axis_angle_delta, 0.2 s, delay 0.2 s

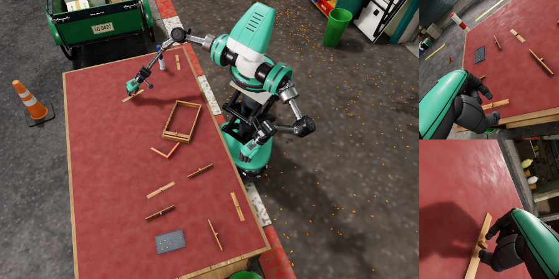R 530 -655 25, 0 -35 -94, 98 -17 6, 11, tips 15 28 124, 16 65 125, 6 44 74, -10 40 66, -21 39 60. L 541 350 262, 0 -1 -100, -96 26 0, 14, tips 15 -26 124, 15 -67 126, 7 -43 75, -10 -40 66, -21 -39 59. Base. Camera 1233 755 1579, -41 -39 -83, -67 74 -2

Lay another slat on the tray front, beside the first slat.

right position: 0.1 0.0 -0.6; rotation: -0.44 -0.89 0.15 0.1; gripper: 1.1; thumb: 0.0 0.0 0.0; index: 0.0 0.0 0.0; middle: 0.0 0.0 0.0; ring: 0.0 0.0 0.0; little: 0.1 0.0 0.0
left position: 0.0 0.0 0.0; thumb: 0.0 0.0 0.0; index: 0.0 0.0 -0.1; middle: 0.0 0.0 0.0; ring: 0.0 0.0 0.0; little: 0.0 0.0 0.0
